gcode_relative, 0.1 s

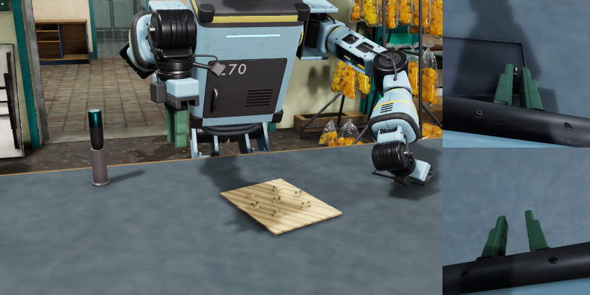R 681 -320 238, 1 0 -100, 96 27 1, 26. L 512 388 19, -39 78 -50, 89 45 0, 11. Base. Camera 1534 -445 513, -92 23 -32, 24 97 0

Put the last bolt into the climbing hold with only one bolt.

T2 G91 G1 X0.6 Y0.8 Z3.9
